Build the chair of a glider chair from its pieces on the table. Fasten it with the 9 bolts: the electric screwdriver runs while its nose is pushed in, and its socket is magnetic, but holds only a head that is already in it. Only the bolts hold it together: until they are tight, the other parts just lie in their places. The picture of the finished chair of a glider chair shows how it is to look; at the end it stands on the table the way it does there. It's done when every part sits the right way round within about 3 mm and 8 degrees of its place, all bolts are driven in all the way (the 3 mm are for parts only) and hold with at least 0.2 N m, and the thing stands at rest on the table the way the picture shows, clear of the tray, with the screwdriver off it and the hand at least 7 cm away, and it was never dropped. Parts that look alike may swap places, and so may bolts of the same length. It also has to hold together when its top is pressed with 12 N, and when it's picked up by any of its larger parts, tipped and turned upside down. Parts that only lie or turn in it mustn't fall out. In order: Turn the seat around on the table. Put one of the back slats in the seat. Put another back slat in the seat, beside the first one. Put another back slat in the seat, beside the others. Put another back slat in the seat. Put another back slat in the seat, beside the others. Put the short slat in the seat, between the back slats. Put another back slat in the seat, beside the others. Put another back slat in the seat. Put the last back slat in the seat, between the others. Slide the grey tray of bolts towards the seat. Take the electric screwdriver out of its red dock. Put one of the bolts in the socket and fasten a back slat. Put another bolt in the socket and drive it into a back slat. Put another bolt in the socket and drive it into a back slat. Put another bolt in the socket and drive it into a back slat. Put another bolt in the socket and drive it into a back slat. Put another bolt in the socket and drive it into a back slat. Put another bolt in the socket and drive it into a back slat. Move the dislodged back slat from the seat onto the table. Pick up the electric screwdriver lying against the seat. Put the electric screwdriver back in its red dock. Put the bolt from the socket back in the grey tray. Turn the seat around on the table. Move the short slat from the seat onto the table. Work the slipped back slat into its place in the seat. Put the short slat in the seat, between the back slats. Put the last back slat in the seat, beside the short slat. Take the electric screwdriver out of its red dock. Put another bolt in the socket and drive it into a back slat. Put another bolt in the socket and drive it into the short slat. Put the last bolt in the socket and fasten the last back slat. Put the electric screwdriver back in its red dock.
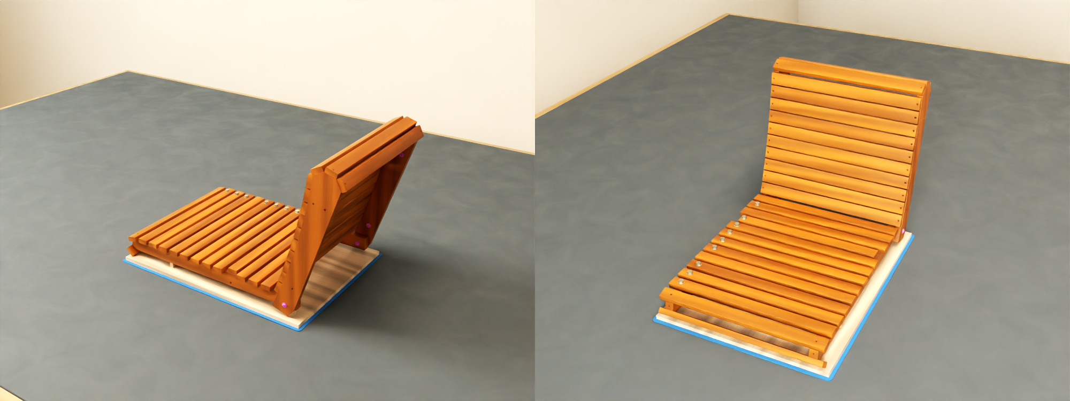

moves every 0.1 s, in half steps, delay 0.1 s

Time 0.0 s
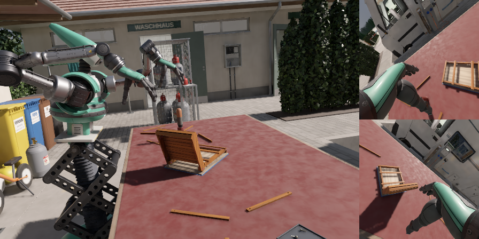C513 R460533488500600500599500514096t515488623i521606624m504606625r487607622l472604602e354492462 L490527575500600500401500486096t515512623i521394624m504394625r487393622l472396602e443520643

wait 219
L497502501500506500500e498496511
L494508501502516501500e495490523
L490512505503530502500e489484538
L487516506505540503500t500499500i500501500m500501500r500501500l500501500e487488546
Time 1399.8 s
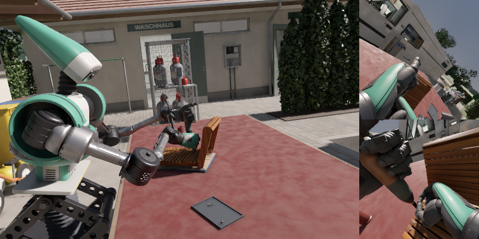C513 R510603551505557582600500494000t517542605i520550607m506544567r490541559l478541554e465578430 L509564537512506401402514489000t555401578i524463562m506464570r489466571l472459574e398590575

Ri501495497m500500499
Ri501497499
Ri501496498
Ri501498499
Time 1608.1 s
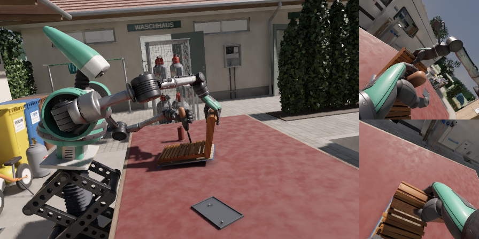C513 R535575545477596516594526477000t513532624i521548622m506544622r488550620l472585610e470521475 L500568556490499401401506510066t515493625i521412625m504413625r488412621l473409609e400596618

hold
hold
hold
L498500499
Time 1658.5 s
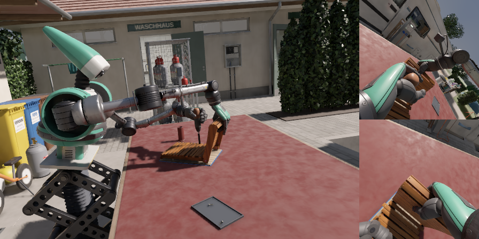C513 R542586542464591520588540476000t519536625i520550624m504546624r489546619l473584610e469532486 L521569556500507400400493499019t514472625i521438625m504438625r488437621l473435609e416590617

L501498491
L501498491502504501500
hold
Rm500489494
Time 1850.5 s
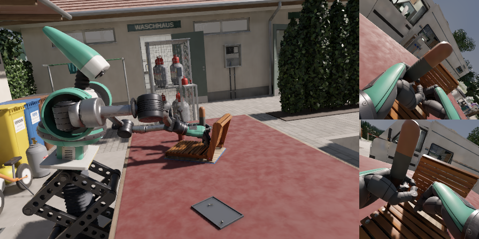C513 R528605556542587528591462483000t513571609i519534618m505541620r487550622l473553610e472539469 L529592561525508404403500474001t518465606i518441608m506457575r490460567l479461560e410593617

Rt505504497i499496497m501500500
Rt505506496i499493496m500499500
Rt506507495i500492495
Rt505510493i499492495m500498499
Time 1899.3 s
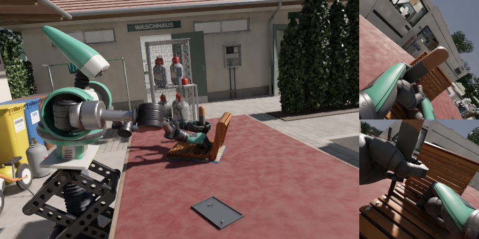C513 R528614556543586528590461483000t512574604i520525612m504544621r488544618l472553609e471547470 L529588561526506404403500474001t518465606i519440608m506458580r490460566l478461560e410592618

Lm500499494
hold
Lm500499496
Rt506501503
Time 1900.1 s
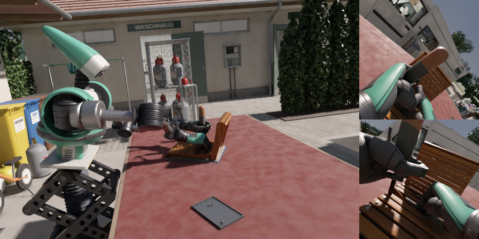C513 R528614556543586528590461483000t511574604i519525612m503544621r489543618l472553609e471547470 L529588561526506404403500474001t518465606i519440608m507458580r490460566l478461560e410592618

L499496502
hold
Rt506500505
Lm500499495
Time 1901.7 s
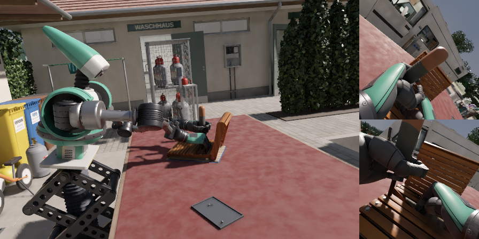C513 R528614556543586528590461483000t512574605i519525611m504543620r489542618l472553609e471547470 L529588561526506404403500474001t518465606i519440608m506458579r490460566l479461560e410592618

Lm500499496
Rt506500505
hold
Lm500498495
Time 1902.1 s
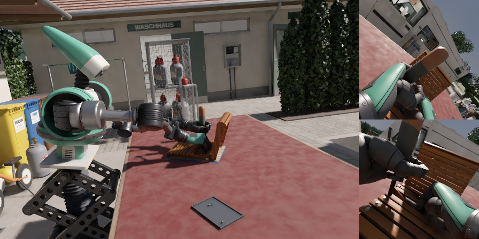C513 R528614556543586528590461483000t511574604i520525612m503544621r488543618l472553609e471547470 L529588561526506404403500474001t518465606i519440608m506458580r490460566l478461560e410592618

hold
Rt506501503
Lm500499496
Rt506500504
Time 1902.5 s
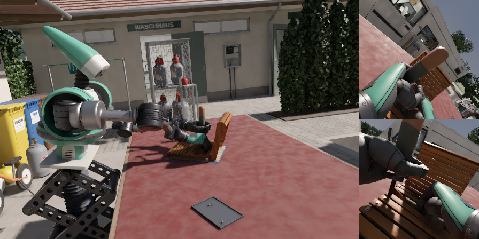C513 R528614556543586528590461483000t511574604i519526612m503544621r489542618l472553609e471547470 L529588561525506403403500475001t518465606i519440608m506458580r490460566l478461560e410592618

Rt505501502 Lm500499496
Lm500498495
Rt506501504i499504504l500499500
Ri499506504
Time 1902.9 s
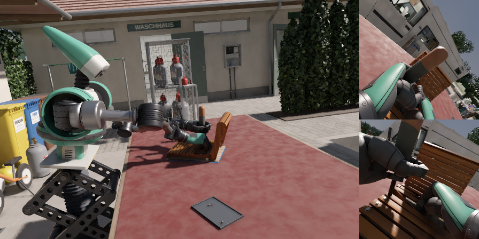C513 R528614556543586528590461483000t512574604i520524611m504543621r489541617l472553609e471547470 L529588561526506404403500474001t518465606i519440608m506458580r490460566l479461560e410592618

Lm500500495
Rt505501502l500501500 Lm500500495
Rt506501504i499504504m502493498r500501501l500497500 Lm500499494
Rt506500504r500501501
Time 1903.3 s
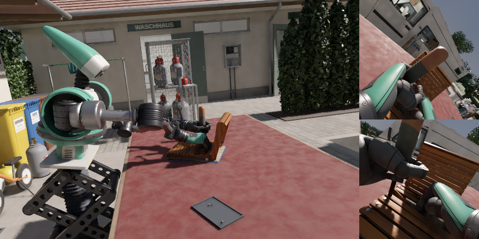C513 R528614556543586528590461483000t511574604i520524610m503544621r488543618l472552609e471547470 L529588561526505404403499474001t518465606i519440608m507458580r490460566l478461560e410592618

Ri500505504m501496498r500503501l501500500
Rl501503500 Lm500499496
Rt505502503i499505503 Lm500499495
Rt505502502m501496497r500501501l500501500
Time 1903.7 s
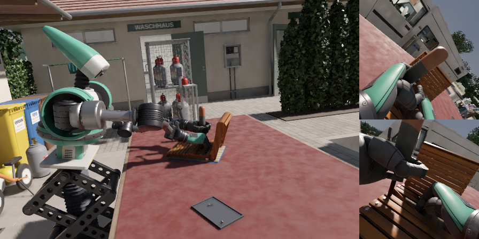C513 R528614555543586528590461483000t513573606i520523611m504541621r489542618l473551609e471547470 L529588561526506404403500474001t518465606i519440608m506458579r490460566l479461560e410592618

Rt505502503m501498498r500503501l500499500
Ri498506505m501494497r500500501
Rt505503501m501496498
Rt506502503i498505504m501494497l500497500 Lm500499495
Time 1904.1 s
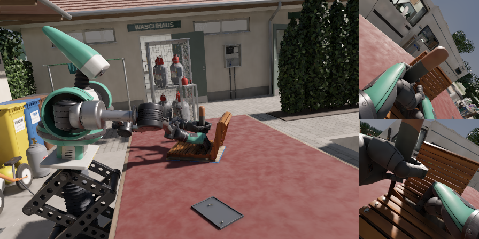C513 R528614556543586528590461483000t512572605i521523610m504542621r488544619l472552609e471547470 L529588561526506404403499474001t518465606i519440608m507458580r490460566l478461560e410592618

Ri499506504m501498497r500501500l500499500
Rt505502501l500502500
Rt505502502i498505505m501496498r500499500l500501500
Ri498507506m501497498r500501500 Lm500498495
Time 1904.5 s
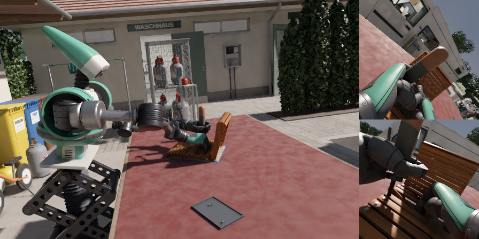C513 R528614555543586527590461483000t513572605i521523610m504541621r488544619l473550609e471547470 L529588561526506404403500474001t518465606i519440608m507458580r490460566l479461560e410592618

Ri499507505m500500499l500501500 Lm500499496
Ri499504501m501499497
Ri499505503r500502501 Lm500499495
Rm501497498r500501501 Lm500499495
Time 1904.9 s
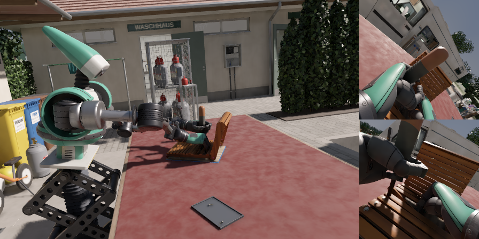C513 R528614555543586528590461483000t513573606i520523610m504540621r488543618l473552609e471547470 L529588561526506404403499474001t518465606i519440608m507458580r490460566l479461560e410592618

Ri498509507m501498498r500502501l500499500
hold
Rt505502503i498507505m501497497l500498500
Ri499507505m501498498l500502500
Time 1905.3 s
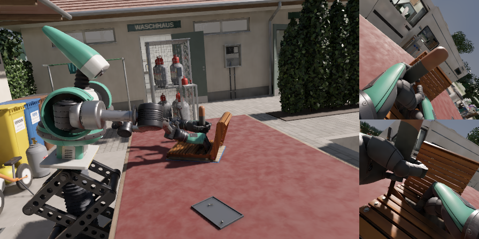C513 R528614556543586528590461483000t513573606i520524610m504541621r488544618l472551609e471547470 L529588561526506404403499474001t518465606i519440608m507457579r490460566l479461560e410592618

Rl500502500
hold
Rl500499500 Lm500500495
Rt505502502l500501500 Lm500499494
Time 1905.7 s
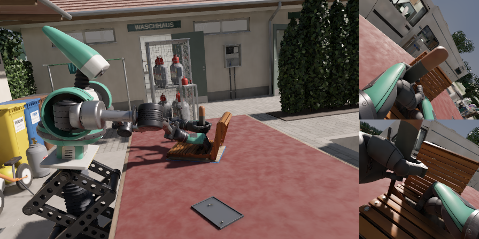C513 R528614555543586528590460483000t512573606i520523610m504541621r488544618l473552609e471547470 L529588561526506404403499474001t518465606i519440608m506458580r490460566l479461560e410592618

Ri499505505m501496498r500501501l500499500 Lm500499496
Ri498508506m501498498r501500500l500501500 Lm500499495
Rt505502503
Ri499506504r500502501 Lm500499494
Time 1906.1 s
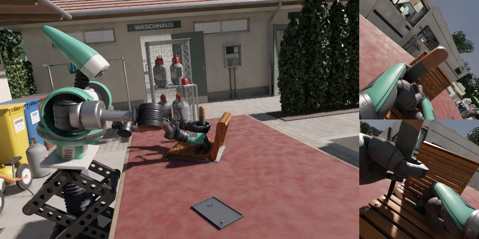C513 R528614556543586528590461483000t512572605i520524612m504541621r488543618l472552609e471547470 L529588561526506404403499474001t518465606i519440608m506458580r490460566l479461560e410592618

Lm500499496
hold
Lm500500498
Ri498508506 Lm500500496
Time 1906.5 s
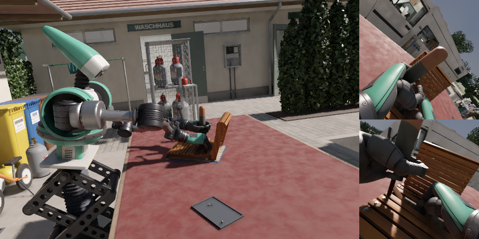C513 R528615555543586527590461483000t513573605i521523610m504541621r489540617l472552609e471547470 L529588561526506404403500474001t518465606i519440608m506458580r490460566l479461560e410592618

Rt505501504
Lm500499496
Rt505502502
hold
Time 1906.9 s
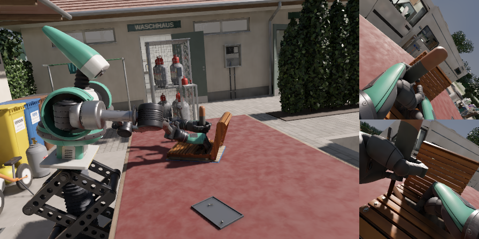C513 R528614555543586528590461483000t513572606i521523610m504540621r488543618l472552609e471547470 L529588561526506404403499474001t518465606i519440608m507458580r490460566l479461560e410592618

Rl500500501 Lm500498495
Rl500501500
Rt505501504i497506505m501494497r501500500l500496500
Rt505502503i498507505m501498498r500502501l500498500 Lm500499495
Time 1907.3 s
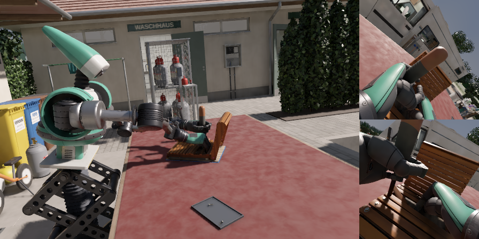C513 R528614555543586528590461483000t513573605i521523611m504541621r488544618l472553610e471547470 L529588561526506404403499474001t518465606i519440608m507457579r490460566l479461560e410592618

Rl500501500
Lm500500495
hold
Rt505502503 Lm500499494
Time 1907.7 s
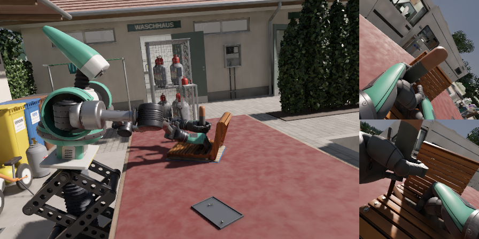C513 R528614555543586528590461483000t513573606i520523610m504540621r488543618l473552609e471548470 L529588561526506404403499474001t518465606i519440608m506458579r490460566l479461560e410592618

Ri498506505m501496498r500499500l500497500
Ri499508506m501498498r500501500l500501500
Rt505502502i499507505l500501500
hold
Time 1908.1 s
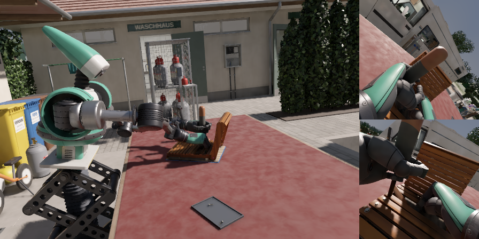C513 R528614556543586528590461483000t512573605i521524611m504542622r488544619l472551609e471547470 L529588561526506404403499474001t518465606i519440608m507458580r490460566l479461560e410592618

hold
Lm500499495
Lm500499494
Lm500499495
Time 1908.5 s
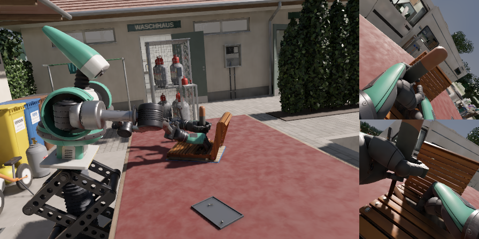C513 R528615556543586528590461483000t512573605i520523610m504540621r488545619l472552609e471548470 L529588561526505404403499474001t518465606i519440608m506458580r490460566l479461560e410592618

hold
hold
Ri499505505m501495498l500497500
Rt506501504i499507505m501497498l500501500
